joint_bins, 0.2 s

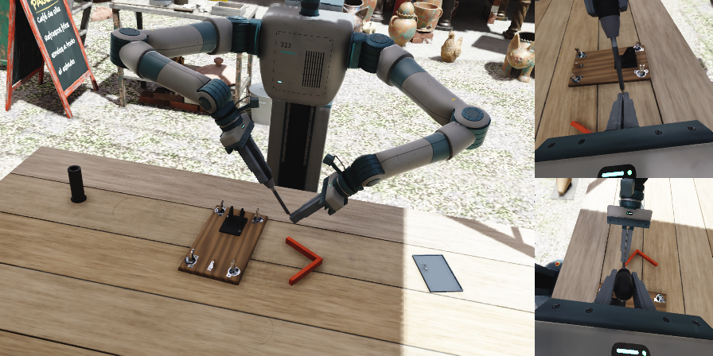R joints 96 37 -99 105 -71 52 -26, 594 -24 228, 0 57 -82, 100 -3 -2, 33. L joints 79 44 -96 101 108 -44 134, 594 77 101, 0 -66 -75, -100 0 0, 2. Torso joints 686. Base. Camera 1760 149 982, -83 -12 -54, -19 98 8

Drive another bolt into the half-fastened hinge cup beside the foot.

128 127 128 128 128 128 129 45 128 128 128 128 128 128 128 0 128 128 128 128
